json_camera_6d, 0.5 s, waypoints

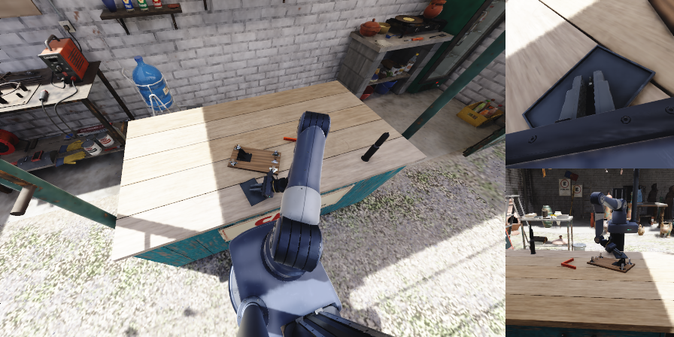R -2 110 929, -88 14 45, 15 -81 56, 13. Base. Camera 1604, 0 -57 -82
{"arm": {"position": [-0.002, 0.110, 0.929], "rotation": [-0.448, -0.563, -0.694, 0.155, -0.814, 0.560], "gripper": 0.013}, "base": [0.000, 0.000, 0.000]}

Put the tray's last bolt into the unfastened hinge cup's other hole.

{"arm": {"position": [-0.002, 0.110, 0.929], "rotation": [-0.449, -0.563, -0.694, 0.154, -0.814, 0.560], "gripper": 0.000}, "base": [0.000, 0.000, 0.000]}
